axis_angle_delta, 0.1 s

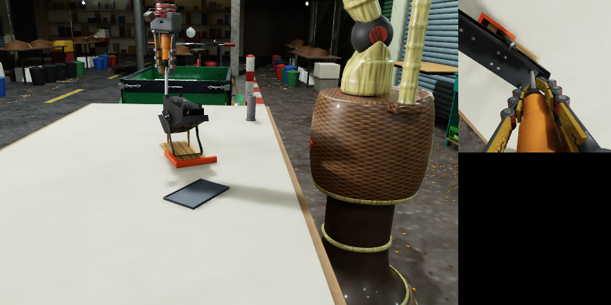R 707 8 267, 3 -3 -100, 91 -42 4, 25. Base. Camera 455 1289 400, 3 -95 -31, -100 -3 1

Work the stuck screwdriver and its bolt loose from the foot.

position: -0.1 0.0 0.0; rotation: -0.15 0.99 -0.09 0.5; gripper: 0.6
base: 0.0 0.0 0.0
